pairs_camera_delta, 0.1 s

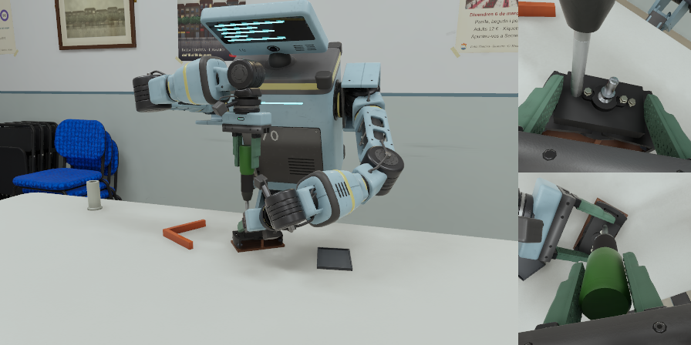R -30 -25 1018, 0 98 19, -86 -10 51, 37. L -3 134 1055, -27 28 92, 95 -6 30, 79. Base. Camera 397, 0 -98 -20

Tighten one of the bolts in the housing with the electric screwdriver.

R: position x=-1 y=+5 z=+1 rotation rx=+0.5 ry=+0.0 rz=+0.3 grip=-37 | L: position x=+1 y=+6 z=+1 rotation rx=-0.5 ry=+0.0 rz=-0.3 grip=-15 | base forward=+0 left=+0 turn_left=+0.0
